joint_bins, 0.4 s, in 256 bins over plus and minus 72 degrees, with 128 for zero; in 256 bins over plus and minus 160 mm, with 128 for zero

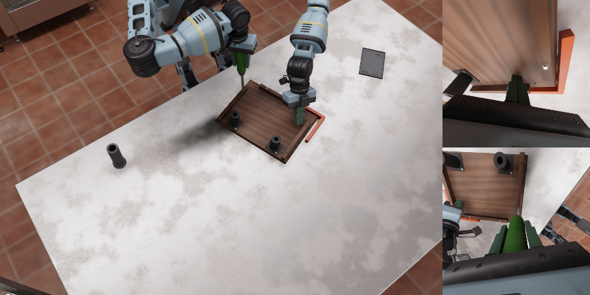R joints 120 36 -81 121 -91 92 -41, 435 -104 946, 11 8 -99, -80 -58 -14, 35. L joints 121 4 -118 63 -96 43 -126, 675 -11 792, 43 -20 -88, 26 96 -9, 0. Torso joints 369. Base. Camera 1117 -696 1961, -39 29 -88, 59 81 1

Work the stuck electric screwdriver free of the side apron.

128 128 128 128 128 128 128 58 128 128 128 128 128 128 128 12 128 128 128 128
